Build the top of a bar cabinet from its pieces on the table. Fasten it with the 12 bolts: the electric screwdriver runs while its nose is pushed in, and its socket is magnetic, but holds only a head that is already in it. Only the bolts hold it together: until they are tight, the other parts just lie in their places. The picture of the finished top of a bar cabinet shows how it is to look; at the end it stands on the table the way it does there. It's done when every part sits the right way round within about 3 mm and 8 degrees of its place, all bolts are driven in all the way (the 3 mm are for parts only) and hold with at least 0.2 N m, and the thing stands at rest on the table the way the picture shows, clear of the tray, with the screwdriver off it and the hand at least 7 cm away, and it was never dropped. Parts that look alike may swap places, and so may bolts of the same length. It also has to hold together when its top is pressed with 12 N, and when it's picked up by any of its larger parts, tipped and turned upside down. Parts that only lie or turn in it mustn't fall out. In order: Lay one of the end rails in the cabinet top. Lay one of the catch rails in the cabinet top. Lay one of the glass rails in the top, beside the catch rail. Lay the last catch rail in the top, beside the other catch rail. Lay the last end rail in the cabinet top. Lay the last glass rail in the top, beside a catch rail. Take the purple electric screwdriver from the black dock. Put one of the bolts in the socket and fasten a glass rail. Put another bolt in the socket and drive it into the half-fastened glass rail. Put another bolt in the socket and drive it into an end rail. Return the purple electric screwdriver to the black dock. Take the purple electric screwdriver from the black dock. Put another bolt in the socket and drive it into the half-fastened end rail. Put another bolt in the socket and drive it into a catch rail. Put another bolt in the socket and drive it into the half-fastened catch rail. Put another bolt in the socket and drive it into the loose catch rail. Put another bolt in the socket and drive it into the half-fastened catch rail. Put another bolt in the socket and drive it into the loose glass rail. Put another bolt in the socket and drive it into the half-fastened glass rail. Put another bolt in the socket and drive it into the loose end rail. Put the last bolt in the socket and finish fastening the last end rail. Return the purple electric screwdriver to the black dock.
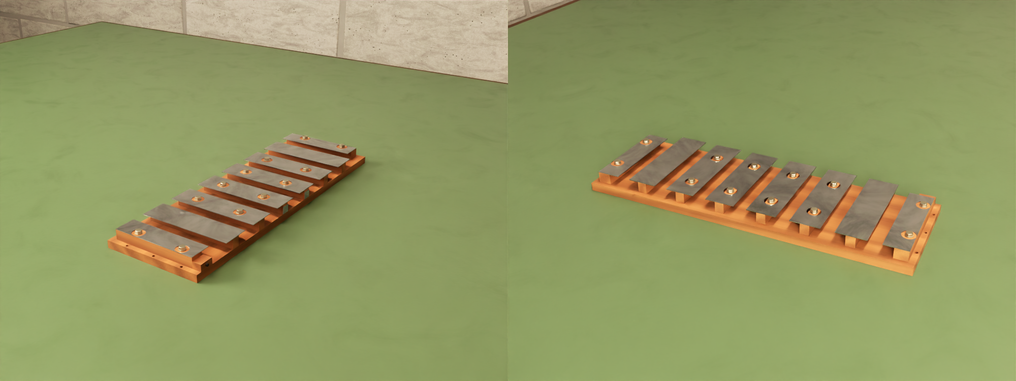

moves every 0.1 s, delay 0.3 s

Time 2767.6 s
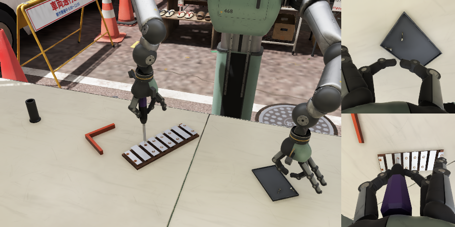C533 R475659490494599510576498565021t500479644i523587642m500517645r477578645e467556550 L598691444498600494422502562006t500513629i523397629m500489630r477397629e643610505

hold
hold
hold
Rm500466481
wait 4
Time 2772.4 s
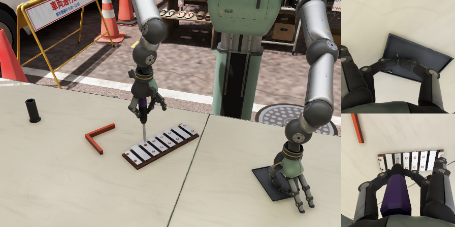C533 R475659490494599510576498565021t500479644i523587642m500517645r477578645e467556550 L592701437496600495448502585003t500511629i523397629m500491631r477398629e626607504

L501500503
hold
L501499503
hold
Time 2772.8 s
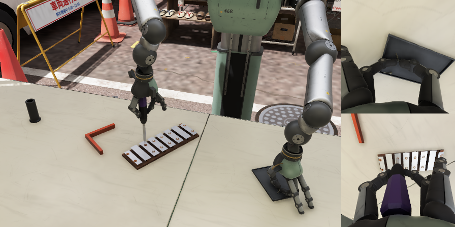C533 R475659490494599510576498565021t500479644i523587642m500517645r477578645e467556550 L592701437496600495448502585003t500511629i523397629m500491631r477398629e626607504

hold
hold
hold
hold
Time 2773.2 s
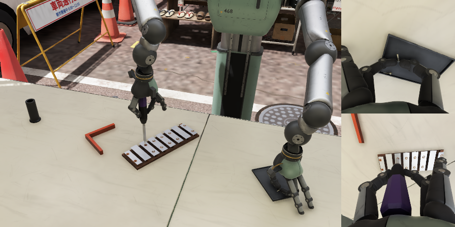C533 R475659490494599510576498565021t500479644i523587642m500517645r477578645e467556550 L591702437496600495448502585003t500511629i523397629m500491631r477398629e626607504

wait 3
L501499504
L502499505
L503499507
L503499509t500500501
L503500510
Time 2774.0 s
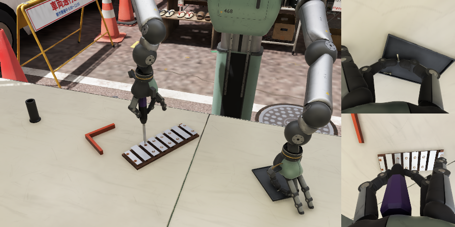C533 R475659490494599510576498565021t500479644i523587642m500517645r477578645e467556550 L591702437496600495448502585003t500511629i523397629m500491631r477398629e626607504

L503500511
L504500512e510502501
L504500511
L504500511
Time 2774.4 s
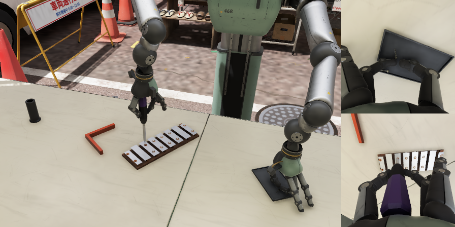C533 R475659490494599510576498565021t500479644i523587642m500517645r477578645e467556550 L592702440496600495448502585002t500510629i523397629m500491630r477398629e633611505

L504501511
L504501512t500502501
L504499511
L504497508
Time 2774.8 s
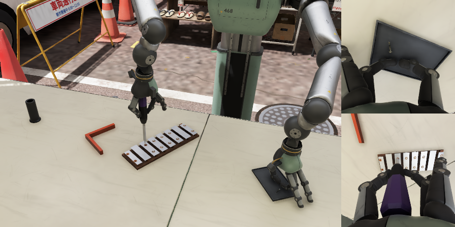C533 R475659490494599510576498565021t500479644i523587642m500517645r477578645e467556550 L593702444496600495448502585002t500510629i523397629m500491630r477398629e638612505

L503493505t500504501m500498500
L503487505t500502500
L504483505
L506480504
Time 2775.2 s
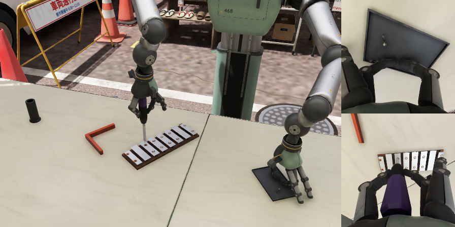C533 R475660490494599510576498565021t500479644i523587642m500517645r477578645e467556550 L595701448496600495448502585003t500512629i523397629m500491630r477398629e644613507

L505481503
L503486502
L502491502e501492497
L501495502
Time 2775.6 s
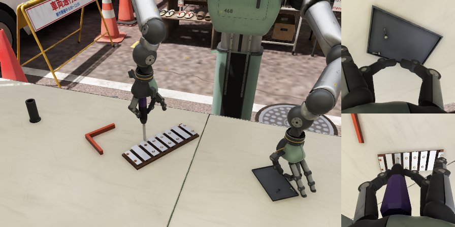C533 R475659490494599510576498565021t500479644i523587642m500517645r477578645e467556550 L597695449496600495448502585007t500513629i523397629m500489630r477398629e647612507

hold
hold
hold
hold
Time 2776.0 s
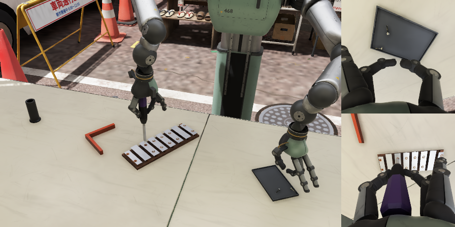C533 R475659490494599510576498565021t500479644i523587642m500517645r477578645e467556550 L597691450496600495448502585007t500513629i523397629m500489630r477398629e649610506

hold
hold
hold
hold
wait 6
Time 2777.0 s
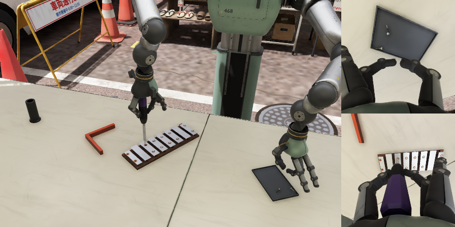C533 R475659490494599510576498565021t500479644i523587642m500517645r477578645e467556550 L597691450496600495448502585007t500513629i523397629m500489630r477398629e649610506

hold
hold
hold
hold
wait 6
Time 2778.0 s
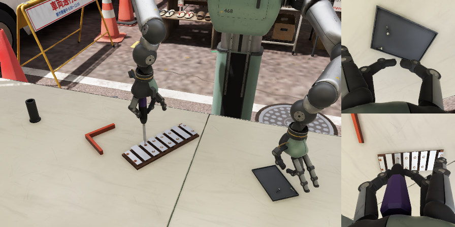C533 R475659490494599510576498565021t500479644i523587642m500517645r477578645e467556550 L597691450496600495448502585007t500513629i523397629m500489630r477398629e649610506

hold
hold
hold
hold
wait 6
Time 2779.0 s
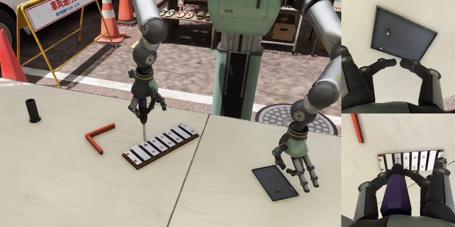C533 R475659490494599510576498565021t500479644i523587642m500517645r477578645e467556550 L597691450496600495448502585007t500513629i523397629m500489630r477398629e649610506

hold
hold
hold
hold
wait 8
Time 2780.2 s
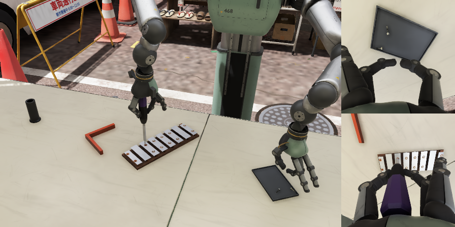C533 R475659490494599510576498565021t500479644i523587642m500517645r477578645e467556550 L597691450496600495448502585007t500513629i523397629m500489630r477398629e649610506

hold
hold
hold
hold
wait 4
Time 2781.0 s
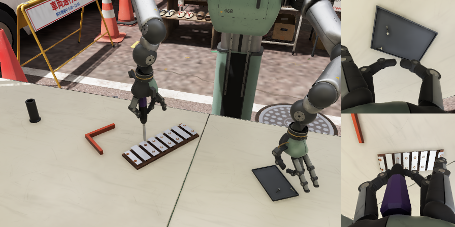C533 R475659490494599510576498565021t500479644i523587642m500517645r477578645e467556550 L597691450496600495448502585007t500513629i523397629m500489630r477398629e649610506

hold
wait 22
R502499501
R503500500
R502500500
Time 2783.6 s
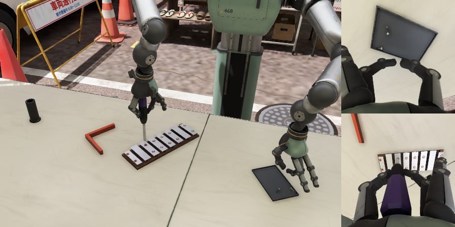C533 R475659490494599510576498565021t500479644i523587642m500517645r477578645e467556550 L597691450496600495448502585007t500513629i523397629m500489630r477398629e649610506

R500500501
R500500502
R500501502
R500501502
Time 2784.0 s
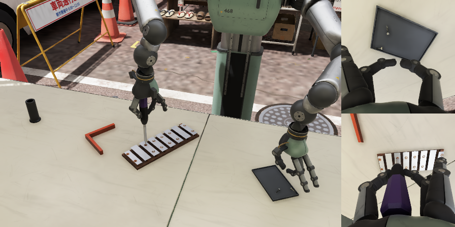C533 R476660490494599510576498565021t500479644i523587642m500517645r477578645e468556550 L597691450496600495448502585007t500513629i523397629m500489630r477398629e649610506

R500501501
R501500501
R501500501
R501501501
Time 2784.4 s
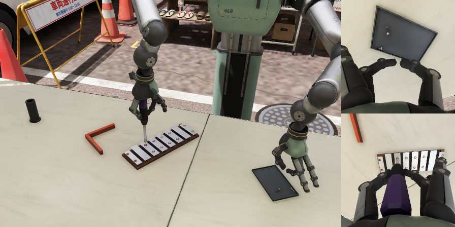C533 R475661490494599510576498565021t500479644i523587642m500517645r477578645e467557550 L597691450496600495448502585007t500513629i523397629m500489630r477398629e649610506

R500502501
R500502501
R501502501
R501502501
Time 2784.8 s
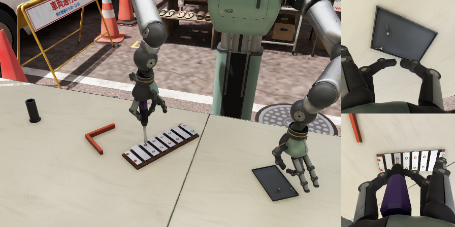C533 R476662490494599510576498565021t500479644i523587642m500517645r477578645e468558549 L597691450496600495448502585007t500513629i523397629m500489630r477398629e649610506

R501502502
R501498502
hold
hold
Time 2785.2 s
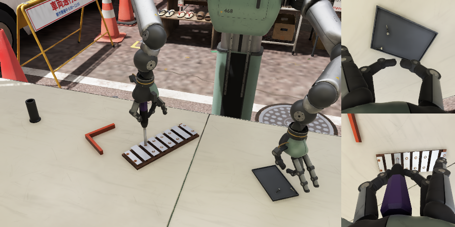C533 R475664490494599510576498565021t500479644i523587642m500517645r477578645e468558549 L597691450496600495448502585007t500513629i523397629m500489630r477398629e649610506

hold
hold
hold
R500498501
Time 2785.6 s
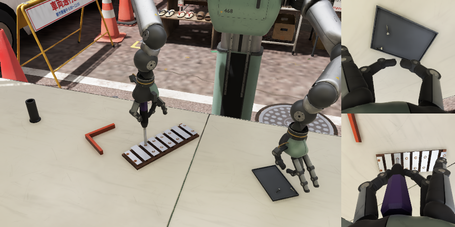C533 R476664490494599510576498565021t500479644i523587642m500517645r477578645e468558549 L597691450496600495448502585007t500513629i523397629m500489630r477398629e649610506

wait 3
R500500502
R500503502
R500505502
R500505502
hold
hold
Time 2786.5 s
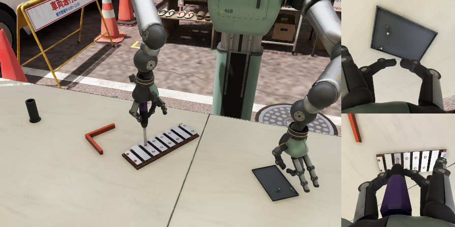C533 R475664490494599510576498565021t500479644i523587642m500517645r477578645e468559549 L598691450496600495448502585007t500513629i523397629m500489630r477398629e649610506

R500504503
hold
R500504503
hold
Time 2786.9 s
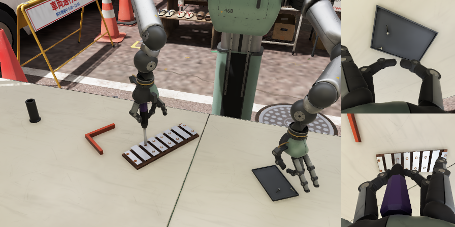C533 R475665490494599510576498565021t500479644i523587642m500517644r477578645e468559549 L598691450496600495448502585007t500513629i523397629m500489630r477398629e649610506

hold
R499504502
hold
R500504503
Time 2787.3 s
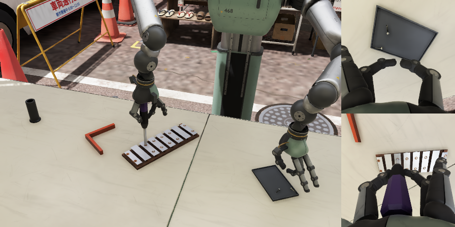C533 R476665490494599510576498565021t500479644i523587642m500517644r477578645e467559549 L598691450496600495448502585007t500513629i523397629m500489630r477398629e649610506

hold
R500504502
R500505502
hold
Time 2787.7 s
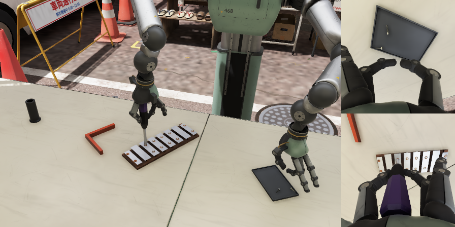C533 R475665490494599510576498565021t500479644i523587642m500517644r477578645e467559549 L598691450496600495448502585007t500513629i523397629m500489630r477398629e649610506

R500504503
hold
hold
hold
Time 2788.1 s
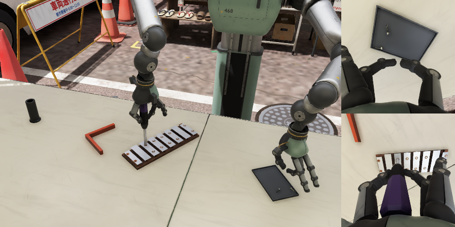C533 R476665490494599510576498565021t500479644i523587642m500517644r477578645e468560549 L598691450496600495448502585007t500513629i523397629m500489630r477398629e649610506

R500505503
hold
hold
hold
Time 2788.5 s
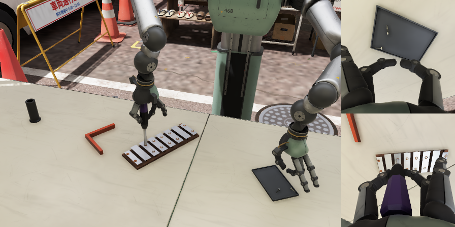C533 R475665490494599510576498565021t500479644i523587642m500517644r477578645e468560549 L598691450496600495448502585007t500513629i523397629m500489630r477398629e649610506

hold
hold
Re488542503
hold
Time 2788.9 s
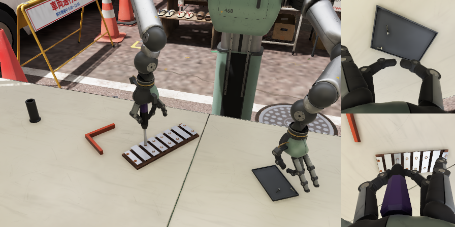C533 R476666490494599510576499565021t500479644i523587642m500517644r477578645e468560549 L598691450496600495448502585007t500513629i523397629m500489630r477398629e649610506

R496505505
Rt500522491
hold
hold
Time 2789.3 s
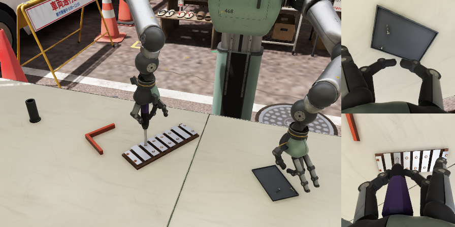C533 R476666490494599510576499565021t500479644i523587642m500517644r477578645e464569550 L598691450496600495448502585007t500513629i523397629m500489630r477398629e649609506

hold
R499505502
hold
hold
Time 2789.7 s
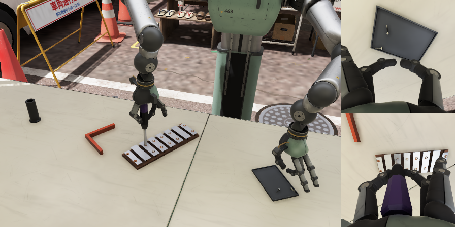C533 R476666490494599510576498565021t500479644i523587642m500517644r477578645e464569550 L598691450496600495448502585007t500513629i523397629m500489630r477398629e649609506

hold
hold
hold
R500505503
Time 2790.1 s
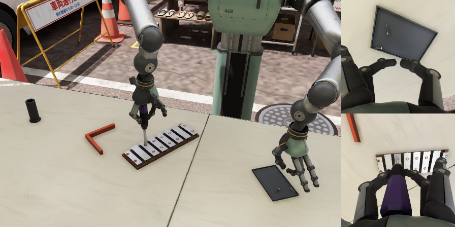C533 R475666490494599510576498565021t500479644i523587642m500517644r477578645e464570550 L598691450496600495448502585007t500513629i523397629m500489630r477398629e649609506

hold
hold
hold
hold
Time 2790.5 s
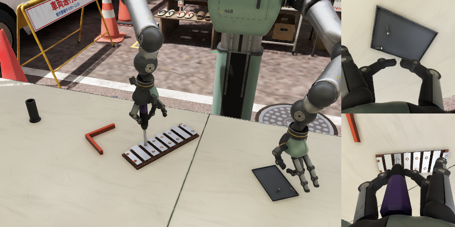C533 R475666490494599510576498565021t500479644i523587642m500517644r477578645e464570550 L598691450496600495448502585007t500513629i523397629m500489630r477398629e649609506

R500505502
hold
hold
hold
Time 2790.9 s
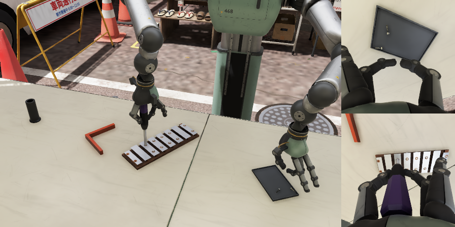C533 R475666490494599510576498565021t500479644i523587642m500517644r477578645e464570550 L598691450496600495448502585007t500513629i523397629m500489630r477398629e649609506

hold
hold
R500505503
hold
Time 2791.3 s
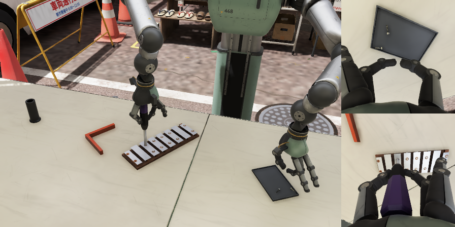C533 R475666490494599510576498565021t500479644i523587642m500517644r477578645e464570550 L598691450496600495448502585007t500513629i523397629m500489630r477398629e649609506

hold
hold
hold
hold
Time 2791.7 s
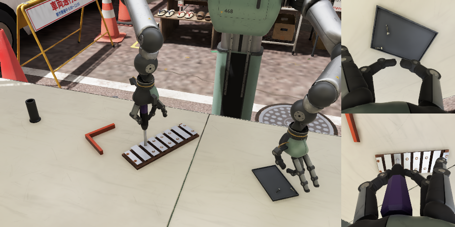C533 R476667490494599510576498565021t500479644i523587642m500517644r477578645e464570550 L598691450496600495448502585007t500513629i523397629m500489630r477398629e649609506

hold
hold
hold
hold
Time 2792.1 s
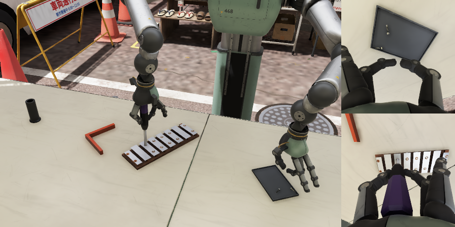C533 R476667490494599510576498565021t500479644i523587642m500517644r477578645e464570550 L598691450496600495448502585007t500513629i523397629m500489630r477398629e649609506

R499505502
hold
hold
R500505503
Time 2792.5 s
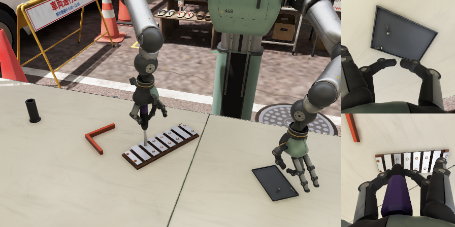C533 R476667490494599510576498565021t500479644i523587642m500517644r477578645e464570550 L598691450496600495448502585007t500513629i523397629m500489630r477398629e649609506

hold
hold
hold
hold
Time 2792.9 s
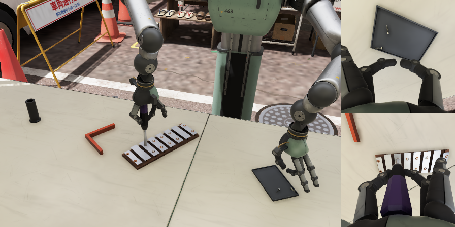C533 R476667490494599510576498565021t500479644i523587642m500517644r477578645e464570550 L598691450496600495448502585007t500513629i523397629m500489630r477398629e649609506

hold
hold
hold
hold
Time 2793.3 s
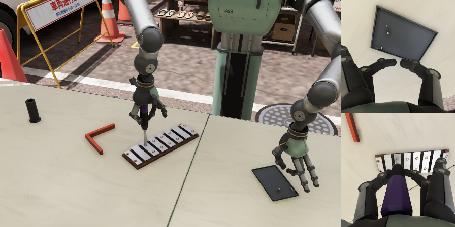C533 R476667490494599510576498565021t500479644i523587642m500517644r477578645e464570550 L598691450496600495448502585007t500513629i523397629m500489630r477398629e649609506

hold
hold
hold
hold
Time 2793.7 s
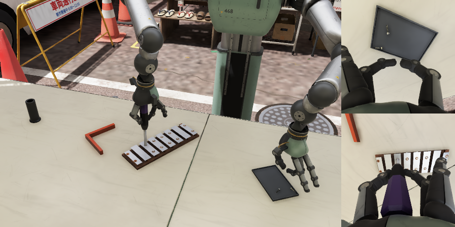C533 R476667490494599510576498565021t500479644i523587642m500517644r477578645e464570550 L598691450496600495448502585007t500513629i523397629m500489630r477398629e649609506

hold
hold
hold
hold
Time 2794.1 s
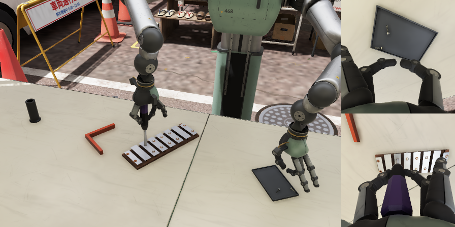C533 R476667490494599510576498565021t500479644i523587642m500517644r477578645e464570550 L598691450496600495448502585007t500513629i523397629m500489630r477398629e649609506

hold
hold
hold
hold
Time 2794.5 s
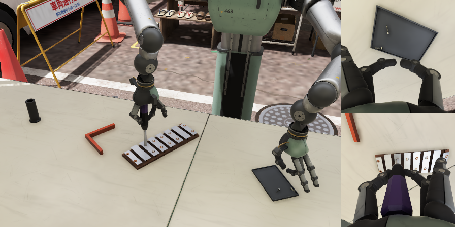C533 R476667490494599510576498565021t500479644i523587642m500517644r477578645e464570550 L598691450496600495448502585007t500513629i523397629m500489630r477398629e649609506

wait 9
R500505503500500500500
R505502506497500505500e498496502 L499498500500505500500
R512499510493500510500e497488504 L499497499500512499500
R516500513490500513500e499483503 L498495498499522498500e492484493
R517503514489500514500e504486499 L496493497499531498500e491474490
R517505514489500514500t500523490 L495490494500540498500e486467488
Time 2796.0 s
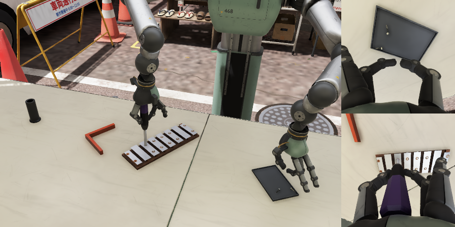C533 R477666491489599506576505565021t500479644i523587642m500517644r477578645e463567552 L597691449495600496452502588007t500513629i523397629m500489630r477398629e648608505

R516506514490500513500m500467482 L495490493500545497500
R511504511493500509500 L495489492500548497500
R506501507496500505500 L495491494501549497500e477483495
R503497503e506495496 L495490493501549498500
